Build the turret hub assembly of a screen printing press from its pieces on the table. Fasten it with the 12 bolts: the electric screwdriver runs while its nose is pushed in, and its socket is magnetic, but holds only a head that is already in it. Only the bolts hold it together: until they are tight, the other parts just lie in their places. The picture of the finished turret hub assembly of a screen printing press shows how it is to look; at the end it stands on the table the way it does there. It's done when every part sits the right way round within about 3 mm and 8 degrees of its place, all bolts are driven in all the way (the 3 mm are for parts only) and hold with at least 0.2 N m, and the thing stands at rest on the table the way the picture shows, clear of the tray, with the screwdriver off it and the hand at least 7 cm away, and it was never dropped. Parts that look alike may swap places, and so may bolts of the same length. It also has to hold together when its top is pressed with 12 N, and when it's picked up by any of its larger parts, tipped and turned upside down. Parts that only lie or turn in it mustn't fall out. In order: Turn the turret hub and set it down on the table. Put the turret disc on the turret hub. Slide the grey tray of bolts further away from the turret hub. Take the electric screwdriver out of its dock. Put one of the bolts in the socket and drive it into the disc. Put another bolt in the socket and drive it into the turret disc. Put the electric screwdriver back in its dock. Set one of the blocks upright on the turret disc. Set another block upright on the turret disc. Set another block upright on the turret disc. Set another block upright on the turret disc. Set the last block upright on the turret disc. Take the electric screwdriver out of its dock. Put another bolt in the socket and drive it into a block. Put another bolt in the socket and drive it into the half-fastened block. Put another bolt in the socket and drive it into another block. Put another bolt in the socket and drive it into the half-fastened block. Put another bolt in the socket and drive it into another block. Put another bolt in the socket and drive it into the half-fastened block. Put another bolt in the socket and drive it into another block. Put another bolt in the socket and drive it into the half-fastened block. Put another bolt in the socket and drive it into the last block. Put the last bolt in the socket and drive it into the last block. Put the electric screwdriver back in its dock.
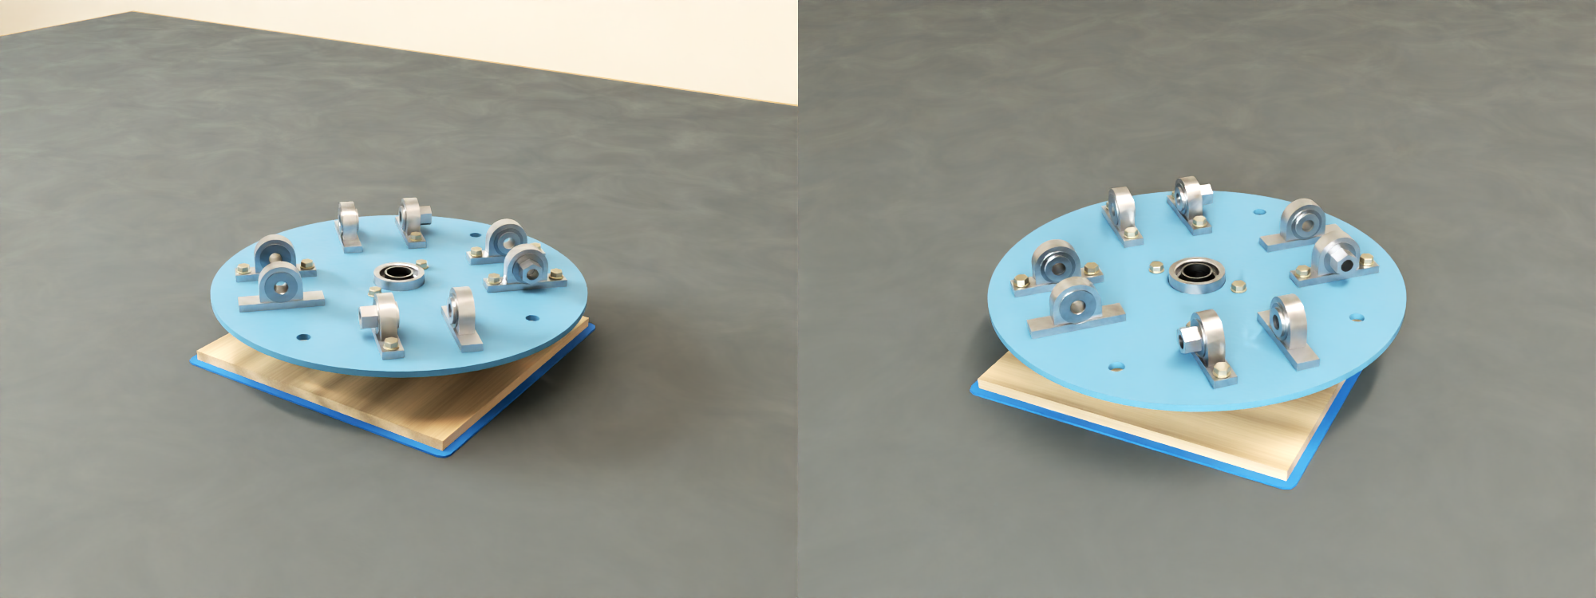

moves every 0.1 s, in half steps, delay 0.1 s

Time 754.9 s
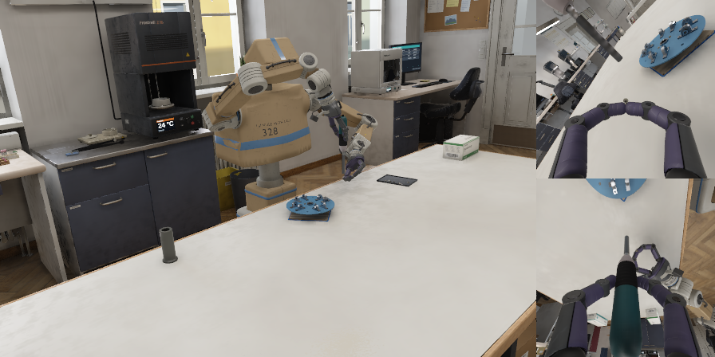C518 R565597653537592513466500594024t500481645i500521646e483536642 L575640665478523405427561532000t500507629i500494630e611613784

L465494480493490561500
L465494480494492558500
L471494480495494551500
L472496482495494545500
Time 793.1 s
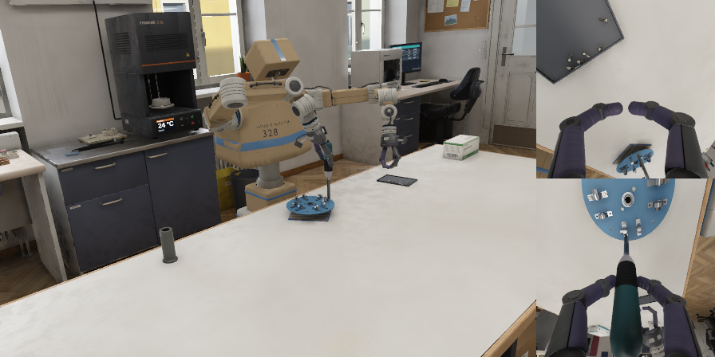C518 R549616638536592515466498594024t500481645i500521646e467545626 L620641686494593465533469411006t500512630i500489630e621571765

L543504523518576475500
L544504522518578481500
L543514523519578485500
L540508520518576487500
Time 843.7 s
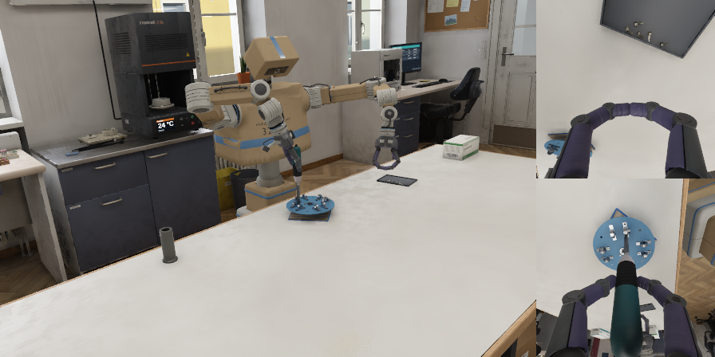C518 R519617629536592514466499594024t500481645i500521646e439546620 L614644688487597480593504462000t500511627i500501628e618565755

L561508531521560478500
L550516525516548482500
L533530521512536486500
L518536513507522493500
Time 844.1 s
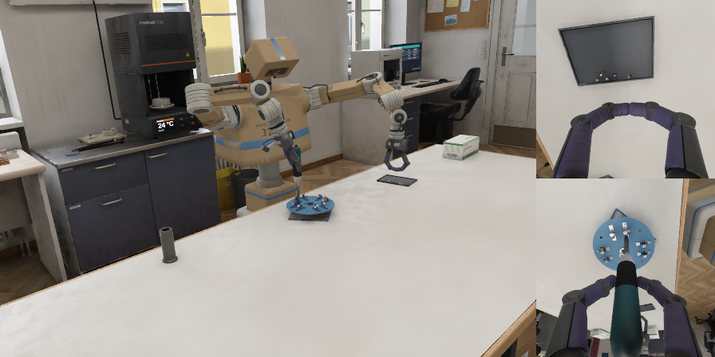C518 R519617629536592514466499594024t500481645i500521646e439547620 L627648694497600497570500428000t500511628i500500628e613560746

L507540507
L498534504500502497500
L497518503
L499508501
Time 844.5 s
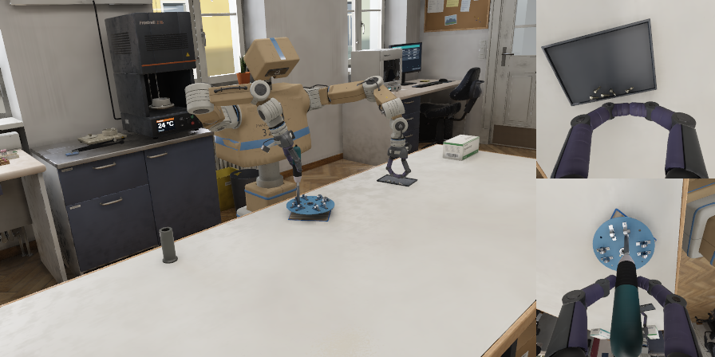C518 R519617629536592514466499594024t500481645i500521646e438547620 L628656695499600500565500424000t500511628i500500628e613564744

hold
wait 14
Lt500487492i500518485
L499506501500496500500t500490495i500514489
L499516499500494500500t500492496i500511492
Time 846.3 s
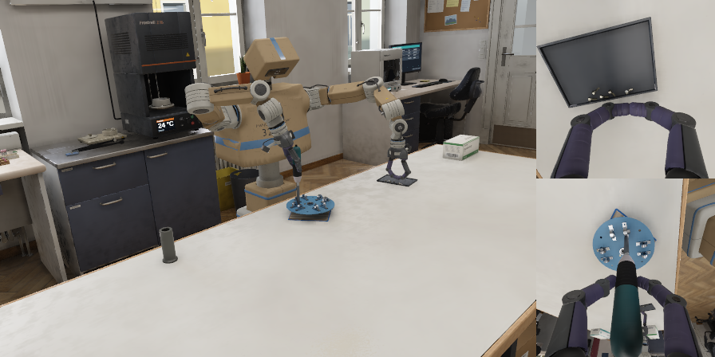C518 R519617629536592514466499594024t500481645i500521646e438547620 L629656695499600499565500424000t500511628i500500628e613565744

L499518499500494500500t500493497i500509493
L500514500t500494497i500508494
L503508503t500495498i500507495
L503504506i500506496
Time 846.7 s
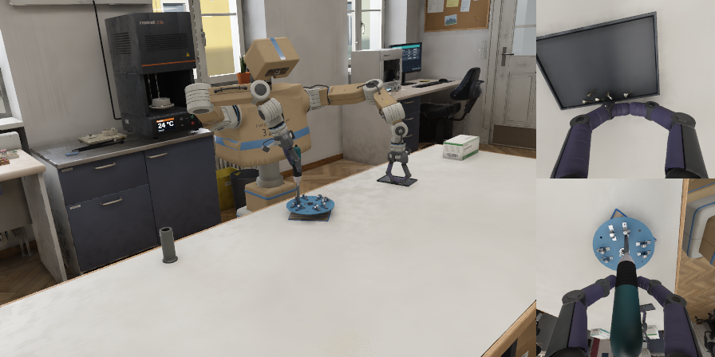C518 R519617629536592514466499594024t500481645i500521646e438547620 L629660694499600499568500426000t500511629i500500629e613568742

L505500509t500496498
L507498510i500506496
L507496510i500505497
L507496510
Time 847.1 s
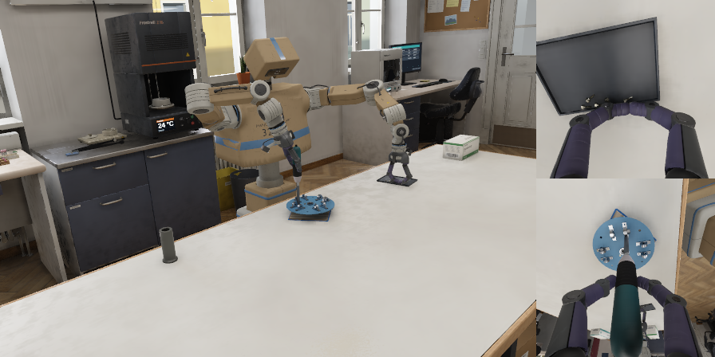C518 R519617629536592514466499594024t500481645i500521646e438547620 L630661696499600499568500426000t500511629i500499629e613568743

L507498510
L505498509t500497498
L505498509
L507498510
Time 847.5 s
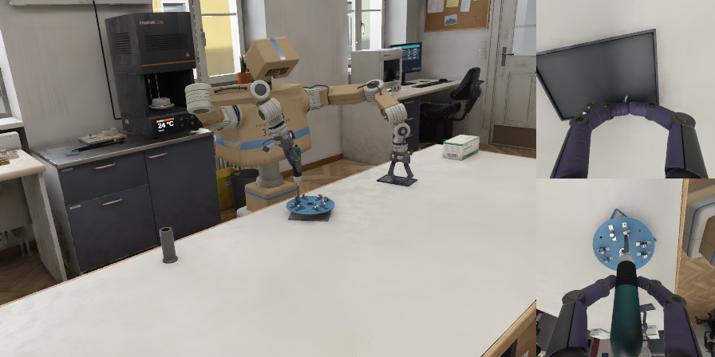C518 R519617629536592514466499594024t500481645i500521646e438547620 L632661697499600499568500426000t500511629i500499629e614568744

L508498512
L508496509i500504497
L505490506t500497499i500501499
L500482503t500499500i500494501
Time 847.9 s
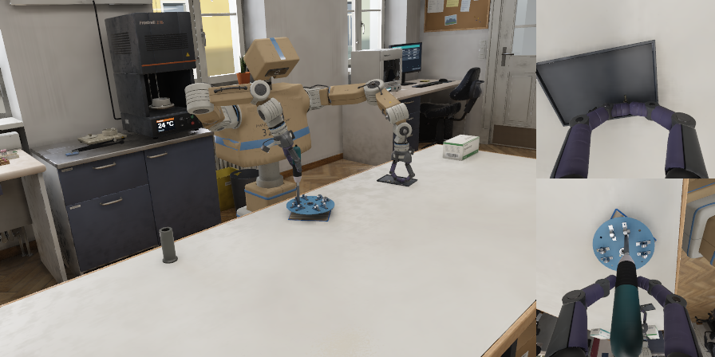C518 R519617629536592514466499594024t500481645i500521646e438547620 L634661699499600499568500426000t500512629i500499629e614568745

L496476501t500500501i500490502
L496474501t500501501
L497476503i500494501
L497482503
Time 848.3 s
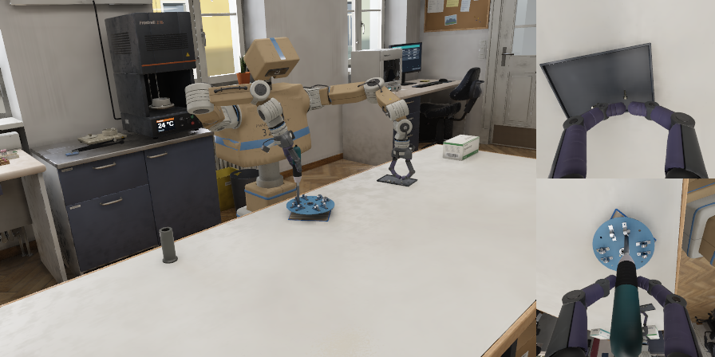C518 R519617629536592514466499594024t500481645i500521646e438547620 L634657699499600499568500426004t500511630i500491630e615566746

L499488501
hold
hold
hold
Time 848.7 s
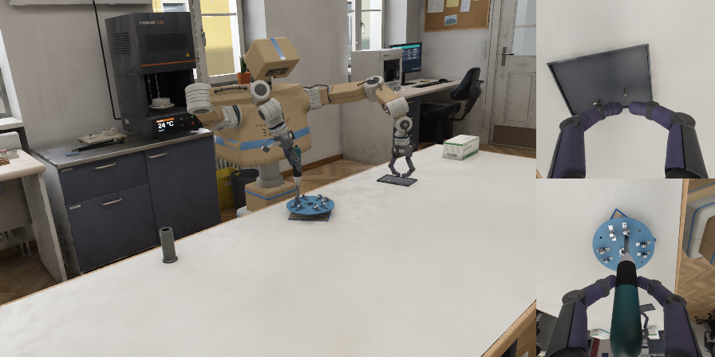C518 R519617629536592514466499594024t500481645i500521646e438547620 L634655699499600499568500426007t500512630i500489631e614564746

hold
hold
hold
hold
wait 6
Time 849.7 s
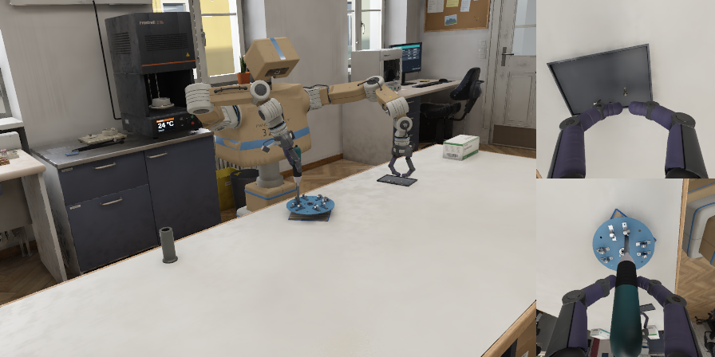C518 R519617629536592514466499594024t500481645i500521646e438547620 L634655699499600499568500426007t500512630i500489631e614564746

hold
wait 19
Lt500497500i500503500
L487498504t500494500i500505500
L470500506500498500500i500505500
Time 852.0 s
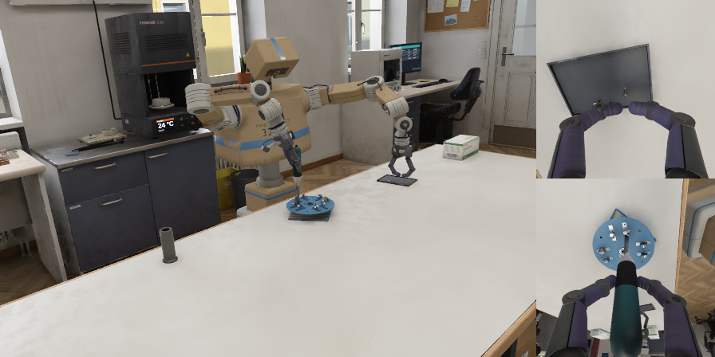C518 R519617629536592514466499594024t500481645i500521646e438547620 L634655699499600499568500426006t500512630i500489631e614564746

L464500506500496500500t500496500i500505500
L464500506t500499499i500503498
L473500506500498500500t500497497i500506496
L481500504500498500500t500495496i500509494
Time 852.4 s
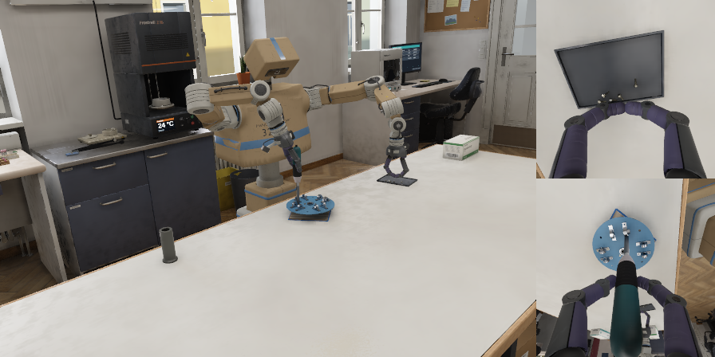C518 R519617629536592514466499594024t500481645i500521646e438547620 L627655699499600499569500428000t500507631i500493631e615564749

hold
L496498501i500508496
hold
hold
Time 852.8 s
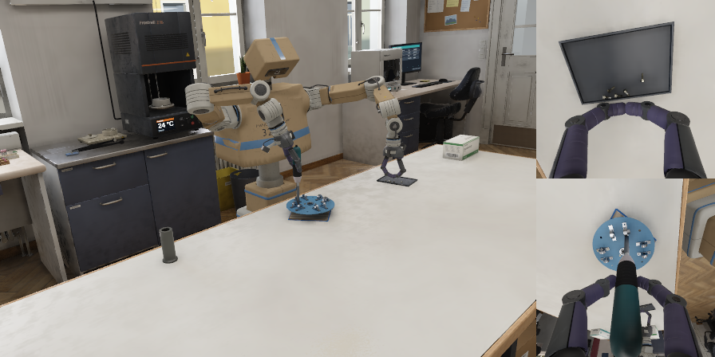C518 R519617629536592514466499594024t500481645i500521646e438547620 L625656700499600499570500428000t500506629i500494630e616564749

hold
hold
hold
hold
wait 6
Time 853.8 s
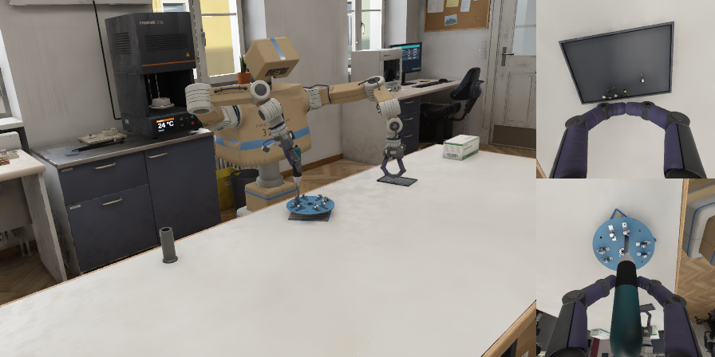C518 R519617629536592514466499594024t500481645i500521646e438547620 L625656700499600499570500428000t500506629i500495630e615564749

hold
L497504503
L497514503
L499520501
L499518501
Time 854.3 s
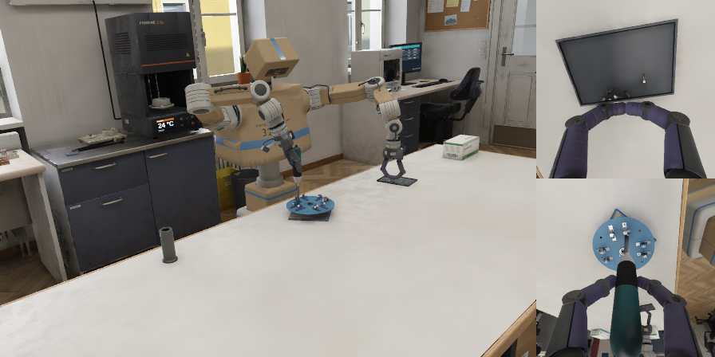C518 R519617629536592514466499594024t500481645i500521646e438547620 L625658700499600500570500428000t500506629i500495630e616565749

L500510503
L501506504
L504502507
L505500509
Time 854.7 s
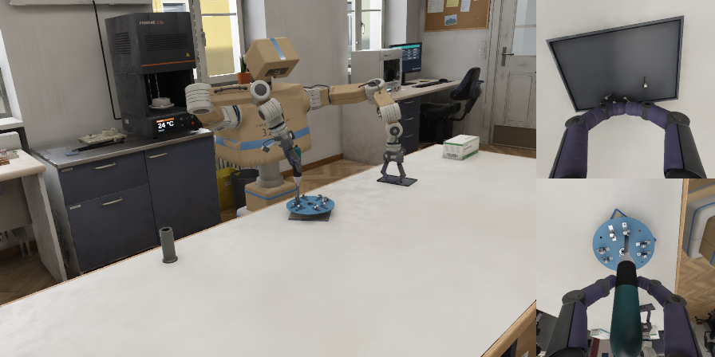C518 R519617629536592514466499594024t500481645i500521646e438547620 L626661700499600500569500428000t500506629i500495630e616567748

L505498509
L507496510
L507496510
L507496510
